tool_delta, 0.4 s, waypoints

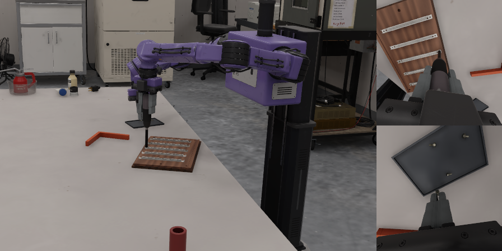R -179 618 2118, 11 98 -16, 97 -7 23, 3. L -132 501 1817, -1 100 -1, -85 0 53, 31. Base. Camera 667, 1 29 96, 100 -4 0

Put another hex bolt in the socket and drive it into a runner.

R443514512480479594503 L501500508500499500490 B500500500
